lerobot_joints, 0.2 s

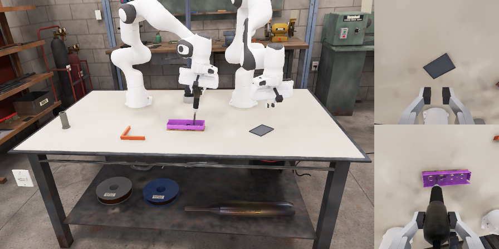R joints 31 19 23 110 -15 58 -115, 437 98 218, 1 -14 -99, -7 -99 14, 35. L joints -27 0 14 147 0 34 0, 498 458 170, -1 0 -100, 23 -97 0, 18. Camera 1770 240 674, -89 -14 -43, -13 99 -5
{"right_j1.pos": 30.8, "right_j2.pos": 19.5, "right_j3.pos": 22.8, "right_j4.pos": 110.5, "right_j5.pos": -15.2, "right_j6.pos": 58.4, "right_j7.pos": -114.6, "right_grip.pos": 44, "left_j1.pos": -26.8, "left_j2.pos": -0.3, "left_j3.pos": 14.1, "left_j4.pos": 146.6, "left_j5.pos": 0.0, "left_j6.pos": 33.8, "left_j7.pos": 0.2, "left_grip.pos": 22}

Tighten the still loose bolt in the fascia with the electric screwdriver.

{"right_j1.pos": 28.7, "right_j2.pos": 16.4, "right_j3.pos": 23.3, "right_j4.pos": 115.2, "right_j5.pos": -13.1, "right_j6.pos": 53.6, "right_j7.pos": -116.6, "right_grip.pos": 0, "left_j1.pos": -26.8, "left_j2.pos": -0.4, "left_j3.pos": 14.1, "left_j4.pos": 146.6, "left_j5.pos": 0.0, "left_j6.pos": 33.8, "left_j7.pos": 0.3, "left_grip.pos": 22}
